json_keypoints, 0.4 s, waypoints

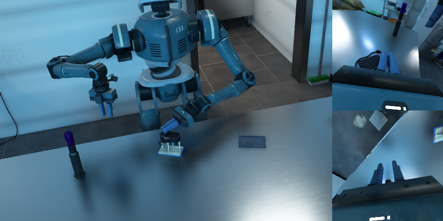R 372 -337 172, 0 0 -100, 52 85 0, 26. L 469 -105 100, 33 -91 -24, -94 -34 1, 6. Base. Camera 1921 -257 1130, -84 10 -54, 18 98 -10
{"right": {"points": [371.4, -337.2, 292.0, 359.5, -356.6, 172.0, 383.5, -317.4, 172.0]}, "left": {"points": [430.1, 5.1, 128.9, 457.0, -109.1, 100.5, 481.5, -100.3, 100.3]}, "base": [0.0, 0.0, 0.000]}

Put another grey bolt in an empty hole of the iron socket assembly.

{"right": {"points": [371.7, -337.4, 291.8, 359.7, -356.7, 171.8, 383.7, -317.5, 171.9]}, "left": {"points": [433.0, 3.4, 128.7, 462.8, -109.7, 100.0, 481.7, -102.9, 99.9]}, "base": [0.1, -0.1, 0.000]}
